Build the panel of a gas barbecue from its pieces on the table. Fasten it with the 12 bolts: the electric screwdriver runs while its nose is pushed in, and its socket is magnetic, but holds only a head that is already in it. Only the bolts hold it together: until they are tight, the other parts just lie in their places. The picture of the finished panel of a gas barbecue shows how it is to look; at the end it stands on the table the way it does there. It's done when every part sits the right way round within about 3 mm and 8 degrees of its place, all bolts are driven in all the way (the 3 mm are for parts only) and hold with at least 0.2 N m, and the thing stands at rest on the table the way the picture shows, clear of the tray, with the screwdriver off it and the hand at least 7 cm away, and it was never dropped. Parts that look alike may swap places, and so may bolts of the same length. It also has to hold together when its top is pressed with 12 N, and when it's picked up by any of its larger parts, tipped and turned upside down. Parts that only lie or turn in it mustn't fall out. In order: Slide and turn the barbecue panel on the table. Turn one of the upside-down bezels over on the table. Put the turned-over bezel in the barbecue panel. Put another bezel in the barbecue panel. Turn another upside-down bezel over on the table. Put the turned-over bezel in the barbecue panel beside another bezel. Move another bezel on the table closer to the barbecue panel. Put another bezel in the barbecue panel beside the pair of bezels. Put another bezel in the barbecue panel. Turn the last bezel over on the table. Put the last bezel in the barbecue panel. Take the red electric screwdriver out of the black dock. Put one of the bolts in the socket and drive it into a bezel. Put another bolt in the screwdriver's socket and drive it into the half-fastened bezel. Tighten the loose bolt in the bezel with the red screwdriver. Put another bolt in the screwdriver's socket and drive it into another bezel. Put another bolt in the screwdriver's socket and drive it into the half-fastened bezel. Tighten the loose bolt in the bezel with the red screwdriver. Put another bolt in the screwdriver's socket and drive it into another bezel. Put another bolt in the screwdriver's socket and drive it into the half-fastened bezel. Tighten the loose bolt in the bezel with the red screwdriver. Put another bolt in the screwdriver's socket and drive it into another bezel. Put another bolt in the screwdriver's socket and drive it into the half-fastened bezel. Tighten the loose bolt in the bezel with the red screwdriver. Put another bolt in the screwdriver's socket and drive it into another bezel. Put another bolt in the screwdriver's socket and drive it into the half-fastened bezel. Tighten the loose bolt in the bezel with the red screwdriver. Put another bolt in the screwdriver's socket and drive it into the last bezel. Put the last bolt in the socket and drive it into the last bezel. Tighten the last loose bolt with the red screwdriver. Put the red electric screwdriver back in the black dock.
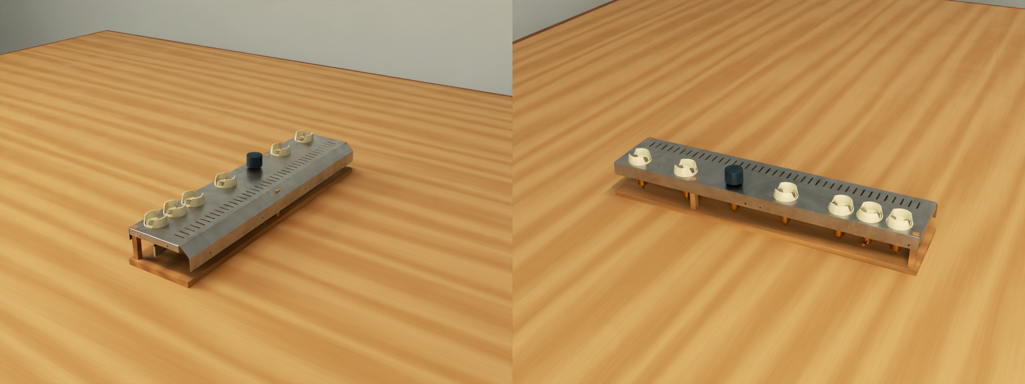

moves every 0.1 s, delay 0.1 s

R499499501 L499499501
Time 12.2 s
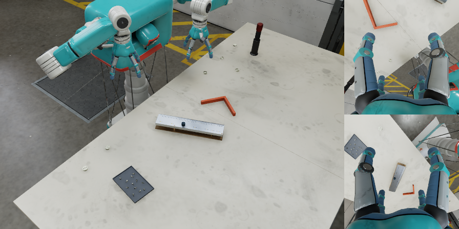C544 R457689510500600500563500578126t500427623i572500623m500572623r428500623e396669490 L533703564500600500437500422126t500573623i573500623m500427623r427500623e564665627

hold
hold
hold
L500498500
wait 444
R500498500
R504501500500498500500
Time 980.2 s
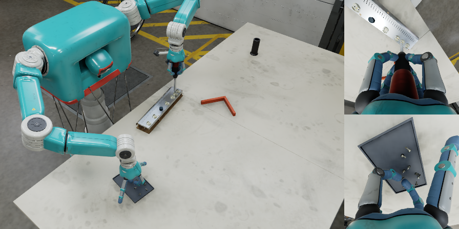C544 R466767427506600498591493459004t500491611i595500610m500509611r404500608e394693427 L507726554499600501422499562022t500519621i518500620m500483620r482500621e527658622

L499497500500500500500i471505480m501528480r529505481
Li471505480m501528480r529505481
Li471505480m501528480r529505481
Li471505480m501528480r529505481
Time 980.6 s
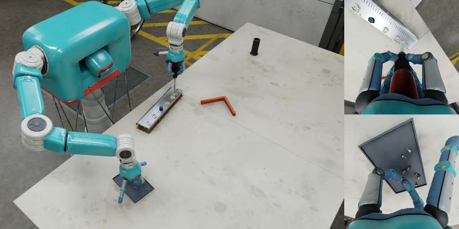C544 R466767428506600497591494459004t500491611i595500610m500509611r404500608e394693427 L507726554499600501422499562022t500519621i518500620m500483620r482500621e527658622

Li471505480m501528480r529505481
Li471505480m501528480r529505481
Li471505480m501528480r529505481
L499498501i471505480m501528480r529505481
Li471505480m501528480r529505481
Li471505480m501528480r529505481
Li471505480m501528480r529505481
Li471505480m501528480r529505481
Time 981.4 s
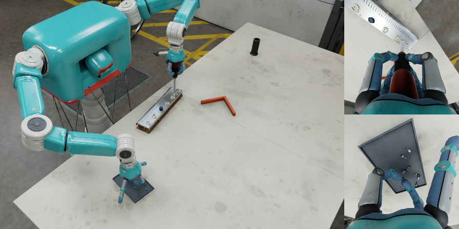C544 R466767428506600497591494459004t500491611i595500610m500509611r404500608e394693427 L507726554499600501422499562022t500519621i518500620m500483620r482500621e527659622

Li471505480m501528480r529505481
Li471505480m501528480r529505481
Li471505480m501528480r529505481
Li471505480m501528480r529505481
Li471505480m501528480r529505481
Li471505480m501527480r529505481
Li471505480m501527480r529505480
Li471505480m501527480r529505480
Li471505480m501527480r529505480
Li471505480m501527480r529505480
Li471505480m501527480r529505480
Li471505480m501527480r529505480
Li471505480m501527480r529505480
Li471505480m501527480r529505480
Li471505480m501527480r529505480
Li471505480m501527480r529505480
Li471505480m501527480r529505480
Lt500479487i471505480m501527480r529505480
Li471505480m502527480r529505480
Li471505480m502527480r529505480
Li471505480m502527480r529505480
Li471505480m502527480r529505480
Li471505480m502527480r529505480
Li471505480m502527480r529505480
Li471505480m502527480r529505480
Li471505480m502527480r529505480
Li471505480m502527480r529505480
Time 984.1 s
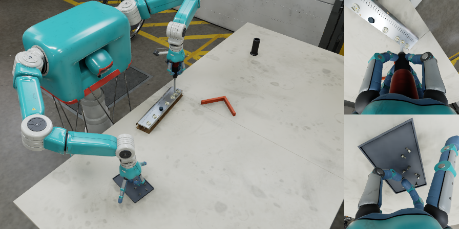C544 R466767428506600497591494459004t500491611i595500610m500509611r404500608e394693427 L507726554499600501422499562022t500519621i518500620m500483620r482500621e527659622

Li471505480m502527480r529505480
Li471505480m502527480r529505480
Li471505480m502527480r529505480
Li471505480m502527480r529505480
Li471505480m502527480r529505480
Li471505480m502527480r529505480
Li471505480m502527480r529505480
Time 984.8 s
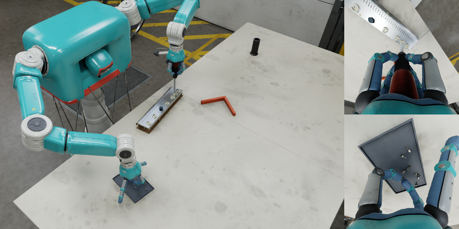C544 R466767428506600497591494459004t500491611i595500610m500509611r404500608e394693427 L507726554499600501422499562022t500519621i518500620m500483620r482500621e527659622

Li471505480m502527480r529505480
Li471505480m502527480r529505480
Li471505480m502527480r529505480
Li471505480m502527480r529505480
Li471505480m502527480r529505480
Li471505480m502527480r529505480
Li471505480m502527480r529505480
Li471505480m502527480r529505480
Li471505480m502527480r529505480
Li471505480m502527480r529505480
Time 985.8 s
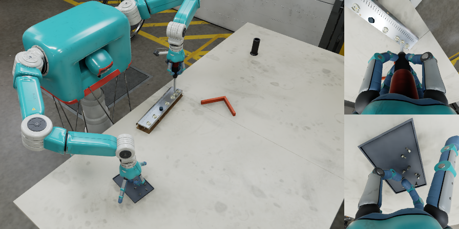C544 R466767428506600497591494459004t500491611i595500610m500509611r404500608e394693427 L507726554499600501422499562022t500519621i518500620m500483620r482500621e527659622

Li471505480m502527480r529505480
Li471505480m502527480r529505480
Li471505480m502527480r529505480
Li471505480m502527480r529505480
Li471505480m502527480r529505480
Li471505480m502527480r529505480
Li471505480m502527480r529505480
L499500500i471505480m502527480r529505480
L499502500i471505480m502527480r529505480
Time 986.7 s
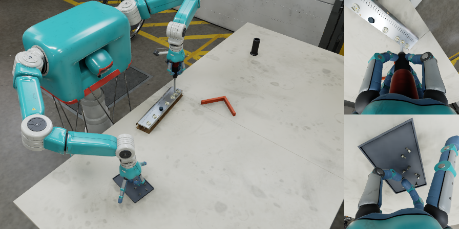C544 R466767428506600497591494459004t500491611i595500610m500509611r404500608e394693427 L507726554499600501422499562022t500519621i518500620m500483620r482500621e527659622

L499503500i471505480m502527480r529505480
L499503500i471505480m502527480r529505480
L499503501i471505480m502527480r529505480
L499503501i471505480m502527481r529505480
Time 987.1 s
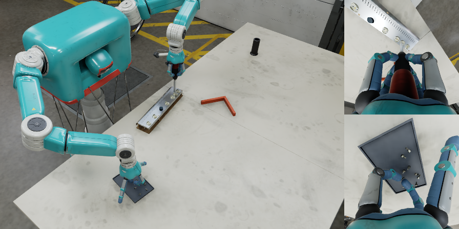C544 R466767428506600497591494459004t500491611i595500610m500509611r404500608e394693427 L507728554499600501422498562022t500519621i518500620m500483620r482500621e527660622

L499503501i471505480m502527481r529505480
L499501501i471505480m502527481r529505480
Li471505480m502527480r529505480
Li471505480m502527480r529505480
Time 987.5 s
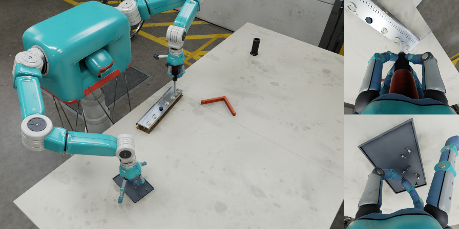C544 R466767428506600497591494459004t500491611i595500610m500509611r404500608e394693427 L507730554499600501422499562022t500519621i518500620m500483620r482500621e528661621

Li471505480m502527481r529505480
Li471505480m502527481r529505480
Li471505480m502527481r529505480
Li471505480m502527481r529505480
Li471505480m502527481r529505480
Li471505480m502527481r529505480
Li471505480m502527481r529505480
Li471505480m502527481r529505480
L499498500i471505480m502527481r529505480
Li471505480m502527481r529505480
Li471505480m502527481r529505480
Li471505480m502527481r529505480
Li471505480m502527481r529505480
Li471505480m502527481r529505480
Li471505480m502527481r529505480
Li471505480m502527481r529505480
Li471505480m502527481r529505480
Li471505480m502527481r529505480
Li471505480m502527481r529505480
Li471505480m502527481r529505480
Li471505480m502527481r529505480
Li471505480m502527481r529505480
Li471505480m502527481r529505480
Li471505480m502527481r529505480
Li471505480m502527481r529505480
Li471505480m502527481r529505480
Li471505480m502527481r529505480
Li471505480m502527481r529505480
Li471505480m502527481r529505480
Li471505480m502527481r529505480
Li471505480m502527481r529505480
Li471505480m502527481r529505480
Li471505480m502527481r529505480
Li471505480m502527481r529505480
Li471505480m502527481r529505480
Li471505480m502527481r529505480
Li471505480m502527481r529505480
Li471505480m502527481r529505480
Li471505480m502527481r529505480
Li471505480m502527481r529505480
Li471505480m502527481r529505480
Li471505480m502527481r529505480
Li471505480m502527481r529505480
Li471505480m502527481r529505480
Li471505480m502527481r529506480
Li471505480m502527481r529506480
Li471505480m502527481r529506480
Li471505480m502527481r529506480
Li471505480m502527481r529506480
L500499500i471505480m502526481r529506480
L500500500i471505480m502526481r529506480
L499501500i471505480m502526481r529506480
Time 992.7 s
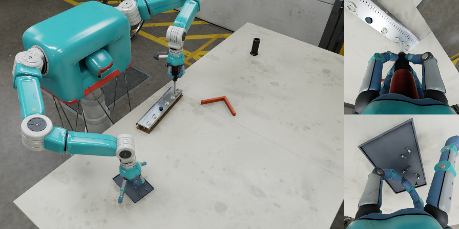C544 R466767428506600497591494459004t500491611i595500610m500509611r404500608e394693427 L507731554499600501422499562022t500519621i518500620m500483620r482500621e528661621

L499501500i471505480m502527481r529506480
L499500501i471505480m502526481r529506480
L500500501i471505480m502526481r529506480
Li471505480m502526481r529506480
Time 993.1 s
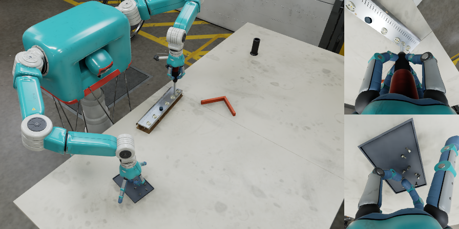C544 R466767428506600497591494459004t500491611i595500610m500509611r404500608e394693427 L507732554499600501422498562022t500519621i518500620m500483620r482500621e528662621

L500500500i471505480m502526481r529506480
Li471505480m502526481r529506480
Li471506480m502526481r529506480
R500498500 Li471506480m502526481r529506480
Li471506480m502526481r529506480
Li471506480m502526481r529506480
Li471506480m502526481r529506480
Li471506481m502526482r529506480
Li471506481m502526482r529506480
Li471506480m502526481r529506480
Li471506480m502526481r529506480
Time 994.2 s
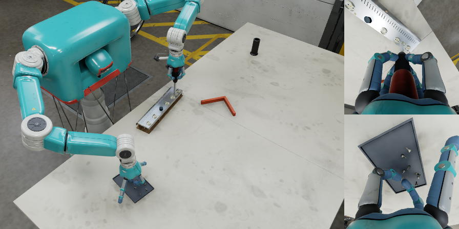C544 R466767428506600497591493459004t500491611i595500610m500509611r404500608e394693427 L508733554499600501422498562022t500519621i518500620m500483620r482500621e528662621

Li471506480m502526482r529506480
Li471506481m502526482r529506480
Li471506481m502526482r529506480
Li471506480m502526482r529506480
Li471506480m502526482r529506480
Li471506480m502526482r529506480
Li471506480m502526482r529506480
Li471506480m502526482r529506480
Li471506480m502526482r529506480
Li471506480m502526482r529506480
Li471506480m502526482r529506480
Li471506480m502526482r529506480
Li471506480m502526482r529506480
Li471506480m502526482r529506480
Li471506480m502526482r529506480
Li471506480m502526482r529506480
Li471506480m502526482r529506480
Li471506480m502526482r529506480
Li471506480m502526482r529506480
Li471506480m502526482r529506480
Li471506480m502526482r529506480
Li471506480m502526482r529506480
Li471506480m502526482r529506480
Li471506480m502526482r529506480
Li471506480m502526482r529506480
Li471506480m502526482r529506480
Li471506480m502526482r529506480
Li471506480m502526482r529506480
Li471506480m502526482r529506480
Li471506480m502526482r529506480
Li471506480m502526482r529506480
Li471506480m502526482r529506480
Li471506480m502526482r529506480
Li471506480m502526482r529506480
Li471506480m502526482r529506480
Li471506480m502526482r529506480
L499500501i471506480m502526482r529506480
L499501501i471506480m502526482r529506480
L499502500i471506480m502526482r529506480
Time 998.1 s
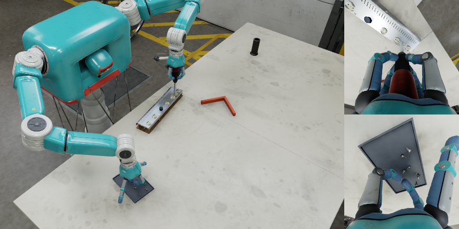C544 R466767428506600497591493459004t500491611i595500610m500509611r404500608e394693427 L507733554499600501422498562022t500519621i518500620m500483620r482500621e528662621

L499503500i471506480m502526482r529506480
Li471506480m502526482r529506480
Li471506480m502526482r529506480
Li471506480m502526482r529506480
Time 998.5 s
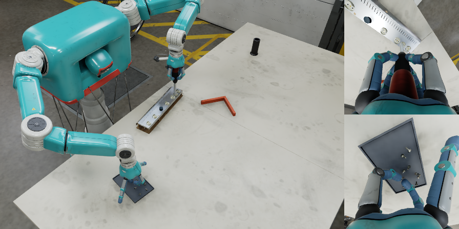C544 R466767428506600497591493459004t500491611i595500610m500509611r404500608e394693427 L507733554499600501422499562022t500519621i518500620m500483620r482500621e528662620

Li471506480m502526482r529506480
Li471506480m502526482r529506480
Li471506480m502526482r529506480
Li471506480m502526482r529506480
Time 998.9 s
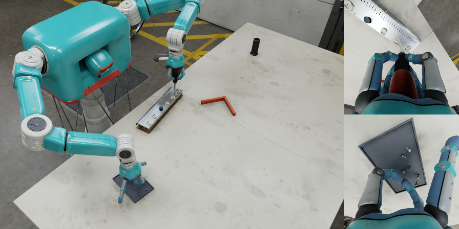C544 R466767428506600497591493459004t500491611i595500610m500509611r404500608e394693427 L507733554499600501422499562022t500519621i518500620m500483620r482500621e528662620

Li471506480m502526482r529506480
Li471506480m502526482r529506480
Li471506481m502526483r529506480
Li471506481m502526483r529506480
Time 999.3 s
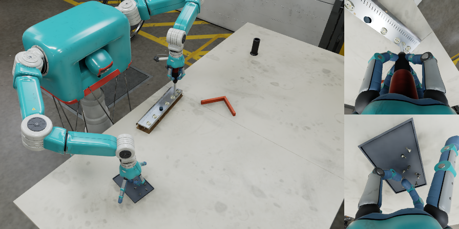C544 R466767428506600497591493459004t500491611i595500610m500509611r404500608e394693427 L507733554499600501422499562022t500519621i518500620m500483620r482500621e528662620

Li471506480m502526482r529506480
Li471506480m502526482r529506480
Li471506480m502526482r529506480
Li471506481m502526483r529506480
Li471506481m502526483r529506480
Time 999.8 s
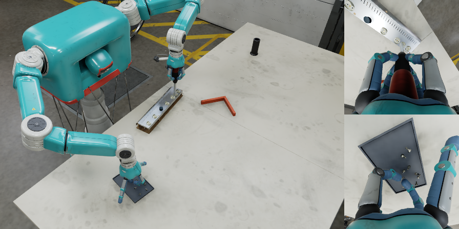C544 R466767428506600497591493459004t500491611i595500610m500509611r404500608e394693427 L507733554499600501422499562022t500519621i518500620m500483620r482500621e528662620

Li471506480m502526482r529506480
Li471506480m502526482r529506480
Li471506480m502526482r529506480
L499499501i471506481m502526483r529506480
L499498501i471506481m502526483r529506480
Li471506480m502526482r529506480
Li471506480m502526482r529506480
Li471506480m502526482r529506480
Li471506480m502526482r529506480
Li471506480m502526482r529506480
Li471506480m502526482r529506480
Li471506480m502526482r529506480
Li471506480m502526482r529506480
Li471506481m502526483r529506480
Li471506481m502526483r529506480
Li471506480m502526482r529506480
Li471506480m502526482r529506480
Li471506480m502526482r529506480
Li471506481m502526483r529506480
Li471506481m502526483r529506480
Li471506480m502526482r529506480
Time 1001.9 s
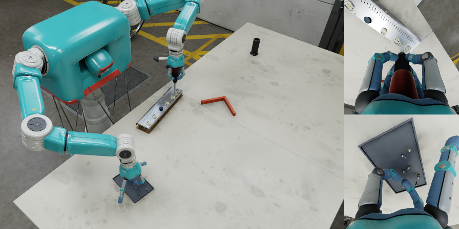C544 R467767428506600497591493459004t500491611i595500610m500509611r404500608e394693427 L507733554499600501422499562022t500519621i518500620m500483620r482500621e528662621

Li471506480m502526482r529506480
Li471506480m502526482r529506480
Li471506481m502526483r529506480
Li471506481m502526483r529506480
Li471506480m502526482r529506480
Li471506480m502526482r529506480
Li471506480m502526482r529506480
Li471506481m502526483r529506480
Li471506481m502526483r529506480
Li471506480m502526482r529506480
Li471506480m502526482r529506480
Li471506480m502526482r529506480
Li471506481m502526483r529506480
Li471506481m502526483r529506480
Li471506480m502526482r529506480
Li471506480m502526482r529506480
Li471506480m502526482r529506480
Li471506481m502526483r529506480
Li471506481m502526483r529506480
Li471506480m502526482r529506480
Li471506480m502526482r529506480
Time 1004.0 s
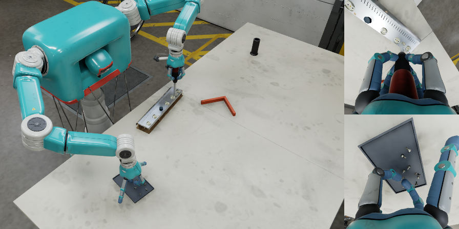C544 R467767428506600497591493459004t500491611i595500610m500509611r404500608e394693427 L507733554499600501422499562022t500519621i518500620m500483620r482500621e528662621

Li471506480m502526482r529506480
Li471506481m502526483r529506480
Li471506481m502526483r529506480
Li471506480m502526482r529506480
Li471506480m502526482r529506480
Li471506480m502526482r529506480
Li471506481m502526483r529506480
Li471506481m502526483r529506480
Li471506480m502526482r529506480
Li471506480m502526482r529506480
Li471506480m502526483r529506480
Li471506481m502526483r529506480
Li471506481m502526483r529506480
Li471506480m502526482r529506480
Li471506480m502526482r529506480
Li471506480m502526483r529506480
Li471506480m502526483r529506480
Li471506480m502526483r529506480
Li471506480m502526482r529506480
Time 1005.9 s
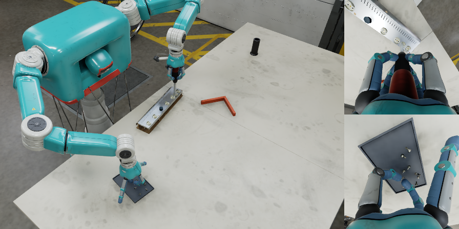C544 R467767428506600497591493459004t500491611i595500610m500509611r404500608e394693427 L507733554499600501422499562022t500519621i518500620m500483620r482500621e528662621

Li471506480m502526482r529506480
Li471506480m502526483r529506480
Li471506480m502526483r529506480
Li471506480m502526483r529506480
Li471506480m502526483r529506480
Li471506480m502526483r529506480
Li471506480m502526483r529506480
Li471506480m502526483r529506480
Li471506480m502526483r529506480
Li471506480m502526483r529506480
Li471506480m502526483r529506480
Li471506480m502526483r529506480
Li471506480m502526483r529506480
Li471506480m502526483r529506480
Li471506480m502526483r529506480
Li471506480m503526483r529506480
Li471506480m503526483r529506480
Li471506480m503526483r529506480
Li471506480m503526483r529506480
Li470506480m503526483r529506480
Li470506480m503526483r529506480
Li471506480m503526483r529506480
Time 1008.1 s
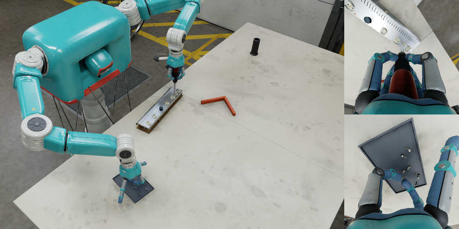C544 R467767428506600497591493459004t500491611i595500610m500509611r404500608e394693427 L507733554499600501422499562022t500519621i518500620m500483620r482500621e528662621

Li471506480m503526483r529506480
Li471506480m503526483r529506480
Li470506480m503526483r529506480
Li470506480m503526483r529506480
Li470506480m503526483r529506480
Li471506480m503526483r529506480
Li471506480m503526483r529506480
Li470506480m503526483r529506480
R500501500 Li470506480m503526483r529506480
R502506501500499500500 L500500501499500501500i470506480m503526483r529506480
R502510501500498500500 L501500502498500502500i470506480m503526483r529506480
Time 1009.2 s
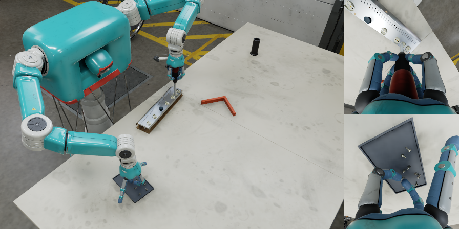C544 R467768427506600497591493459004t500491611i595500610m500509611r404500608e394694427 L507733554499600501422499562022t500519621i518500620m500483620r482500621e528662621

R501510500 L504500505497500504500i471506480m503526483r529506480
R500508499 L506500507495500506500i470506480m503526483r529506480
R499505500 L509501509493500508500i470506480m503526483r529506480
R499503502 L510502511491500509500i470506480m503526483r529506480
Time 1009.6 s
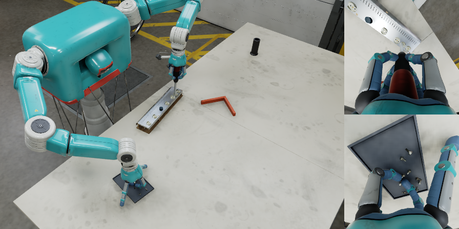C544 R467772427506600498591494460004t500491611i595500610m500509611r404500608e395696428 L509733555494600497422497562022t500519621i518500620m500483620r482500621e527663626

R499502504 L511503511491500511500i470506480m503526483r529506480
R500502506 L511504511491500511500i470506480m503526483r529506480
R500502507t500498502 L511505510491500510500i470506480m503526483r529506480
R500501507501500502500t500498503 L509505509493500509500i470506480m503526483r529506480
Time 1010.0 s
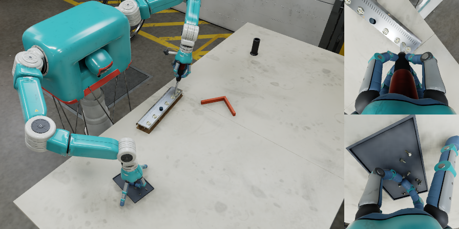C544 R467773428506600497591493460002t500493609i595500610m500508610r404500608e395696428 L513734559479596483423494563022t500519621i518500620m500483620r482500621e523665638

R500502505502500505500t500497503m500502501 L507504507495500507500i470506480m503526483r529506480
R500504503503500506500t500497503 L505503505496500505500i470506480m503526483r529506480
R499509503t500497504m500502502 Li470506480m503526483r529506480
R499512504t500502502m500497502 L500500501i470506480m503526483r529506480
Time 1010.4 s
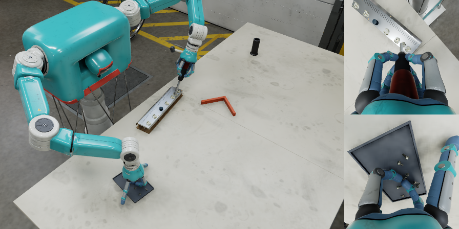C544 R468773429501600499592499460002t500493609i595500610m500508610r404500608e398697429 L516735562469592475423492564022t500519621i518500620m500483620r482500621e521666644

L499499500i470506480m503526483r529506480
Rt500498503m500502503 L500497500i470506480m503526483r529506480
R498511504t500500501i501500499m500498499r501500501 L501493500i470506480m503526483r529506480
Rt500503498i498500502m500494496r505500504 L502488500i470506480m503526483r529506480
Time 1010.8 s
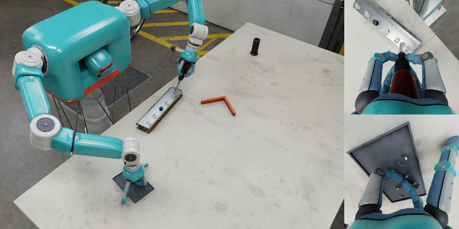C544 R468773430501600500592499460000t500494609i595500610m500506609r404500608e399697430 L516735563468591474423492564022t500519621i518500620m500483620r482500621e521666644

R499511504t500506497i495500504m500490494 L503483501i470506480m503526483r529506480
R499510504i493500505r505500504 L503479498499500501500i470506480m503526483r529506480
R499510505r505500504 L504478493498500502500i470506480m503526483r529506480
Rt500505498 L504479484497500504500i470506480m503526483r529506480e503495491
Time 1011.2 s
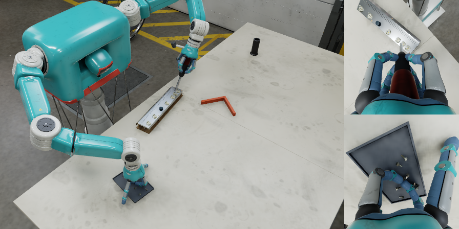C544 R468773430501600500592499460000t500494607i593500611m500506607r407500611e399697430 L517729563468591474424491564022t500519621i518500620m500483620r482500621e520664645

R499511505r505500504 L503482473495500506500i470506480m503526483r529506480
R499511505 L502484465494500507500i470506480m503526483r529506480
L503486463493500507500i470506480m503526483r529506480
R499510505 L503488462493500508500i470506480m503526482r529506479
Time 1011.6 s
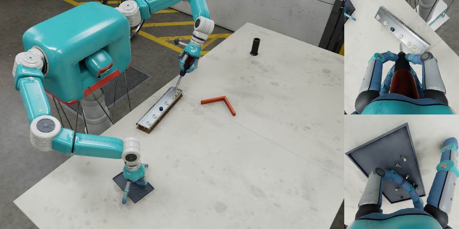C544 R468773430501600500592499460000t500494607i592500612m500506607r407500611e399698429 L518722552461586468424490565022t500519621i518500620m500483620r482500621e523664639

R499508505i495500504 L503490461493500509500i470506480m503526482r529506479
R499506505 L502493460492500509500i470506480m503526483r529506480
R499503504i495500504 L502495459492500508500i470506480m503526483r529506480
R499501503i495500504 L502497461493499508500i470506480m503526482r529506479
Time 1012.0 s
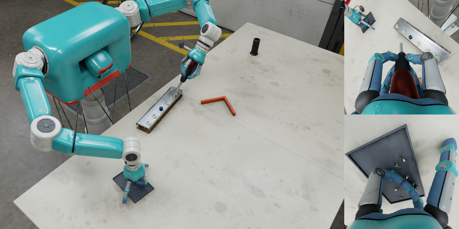C544 R469773431501600500592499460000t500494608i591500613m500506608r407500611e399698429 L519718535450576459426487566022t500519621i518500620m500483620r482500621e528669626

R499498502i494500504m500491493r505500504 L501498465493499507500i470506480m503526482r529506479e505512472
R499494502t500506496r505500504e502496501 L501498472494500505500i470506480m503526482r529506479
R499490502i495500504r505500504 L500497481496500503500i471506480m503526483r529506480e502507484
R499486502i494500504r505500504e501491501 L499496490497500502500i471506480m503526482r529506479
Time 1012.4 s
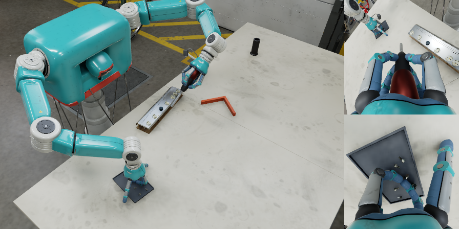C544 R468772431500600501592500460000t500494609i588500615m500505609r409500613e399697429 L520718519443566452427486567022t500519621i518500620m500483620r482500621e531674614

R498488502i495500503r506500504 Li471506480m503526482r529506479e501506497
R501486500i497500501r503500502 L500496499i471506480m503526482r529506479
R498496501500500501500i498500501 Li471506480m503526482r529506479
Ri497500501r501500501 Li471506480m503526482r529506479
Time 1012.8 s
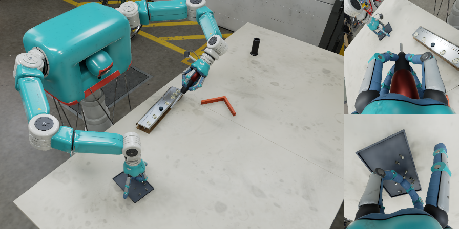C544 R468768432500600500592500460000t500494609i581500619m500505609r416500618e398695428 L520718516441564451428486568022t500519621i518500620m500483620r482500621e531676612

Ri496500502 Li471506480m503526482r529506479
Li471506480m503526482r529506479
Ri496500502r499500500 Li471506480m503526482r529506479
Li471506480m503526482r529506479
R499498501 Li471506480m503526482r529506479
Li471506480m503526482r529506479
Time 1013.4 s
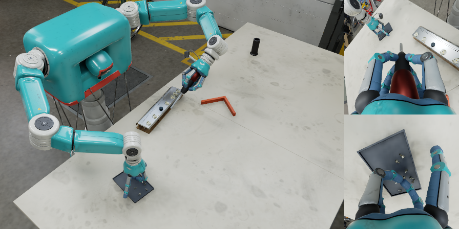C544 R469767432499600500592501460000t500494609i575500622m500505609r417500619e399694428 L520717516441564450428486568022t500519621i518500620m500483620r482500621e531676612

Li471506480m503526482r529506479
Li471506480m503526482r529506479
Li471506480m503526482r529506479
Li471506480m503526482r529506479
Li471506480m503526482r529506479
Li471506480m503526482r529506479
Li471506480m503526482r529506479
Li471506480m503526482r529506479
Li471506480m503526482r529506479
Li471506480m503526482r529506479
Li471506480m503526482r529506479
Li471506480m503526482r529506479
Li471506480m503526482r529506479
Li471506480m503525482r529506479
Li471506480m503525482r529506479
Li471506480m503526482r529506479
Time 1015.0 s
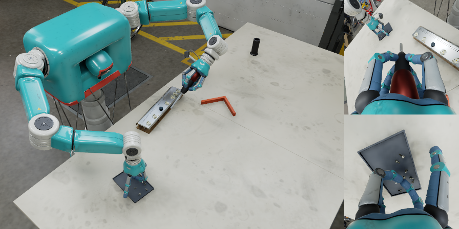C544 R468767432499600500592501460000t500494609i575500622m500505609r417500619e399694428 L520718516441564450428486567022t500519621i518500620m500483620r482500621e531676612

Li471506480m503525483r529506479
Li471506480m503525483r529506479
Li471506480m503525483r529506479
Li471506480m503525483r529506479
Li471506480m503525483r529506479
Li471506480m503525483r529506479
Li471506480m503525483r529506479
Li471506480m503525483r529506479
Li471506480m503525483r529506479
Li471506480m503525483r529506479
Li471506480m503525483r529506479
Li471506480m503525483r529506479
Rt500506495 Li471506480m503525483r529506479
Li471506480m503525483r529506479
Li471506480m503525483r529506479
Li471506480m503525483r529506479
Li471506480m503525483r529506479
Li471506480m503525483r529506479
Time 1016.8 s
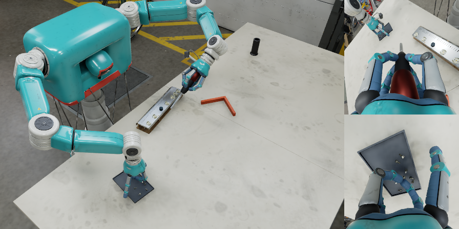C544 R469767432499600500592501460000t500494609i575500622m500505609r417500619e399694428 L520718516441564450428486567022t500519621i518500620m500483620r482500621e531676612

Li471506480m503525483r529506479
Li471506480m503525483r529506479
R500497502500501499500 Li471506480m503525483r529506479
R501495506501502498500 L500497501i471506480m503525483r529506479
R503492514502504496500 Li471506480m503525483r529506479
R506489523504508493500 Li471506480m503525483r529506479
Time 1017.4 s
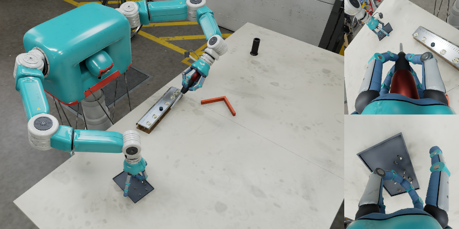C544 R469766433502600501591499458000t500494609i575500622m500505609r417500619e398694428 L520717516441564450428486568022t500519621i518500620m500483620r482500621e531676612

R510487531506511491500 L500497501i471506480m503525483r529506479
R512486538507513490500 Li471506480m503525483r529506479
R514485542509514489500 L500497501i471506480m503525483r529506479
R514485543510514489500 Li471506480m503525483r529506479
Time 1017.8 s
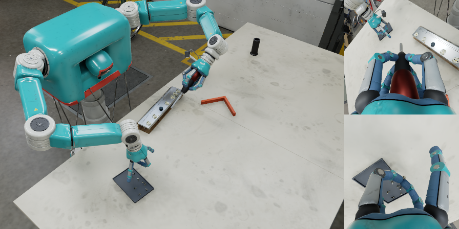C544 R474761448516598509581492443000t500494609i575500622m500505609r417500619e396694427 L520717516441564450428486568022t500519621i518500620m500483620r482500621e531676612

R515487543511514489500 L500497502i471506480m503525483r529506479
R515489544511514489500 Li471506480m503525483r529506479
R515490545512514489500 L500498501i471506480m503525483r529506479
R515491545513514489500 L500498501i471506480m503525483r529506479
